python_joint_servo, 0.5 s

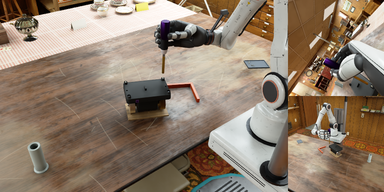R joints 20 17 131 57 118 -94, 491 145 320, -26 95 17, 97 26 3, 28, tips 22 44 176, 30 93 177, 6 92 177, -18 90 173, -39 92 155. Torso joints 428. Camera -271 785 766, 66 -46 -60, -58 -82 0
arm.servo_j([0.341, 0.299, 2.293, 0.989, 2.062, -1.637])
arm.gripper.move(0.028)
arm.move_thumb(0.022, 0.044, 0.176)
arm.move_index(0.030, 0.093, 0.177)
arm.move_middle(0.006, 0.092, 0.177)
arm.move_ring(-0.018, 0.090, 0.173)
arm.move_little(-0.039, 0.092, 0.155)
torso.move(0.428)

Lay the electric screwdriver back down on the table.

arm.servo_j([0.366, 0.268, 2.301, 0.993, 2.031, -1.618])
arm.gripper.move(0.013)
arm.move_thumb(0.024, 0.075, 0.165)
arm.move_index(0.029, 0.073, 0.171)
arm.move_middle(0.007, 0.082, 0.173)
arm.move_ring(-0.018, 0.085, 0.171)
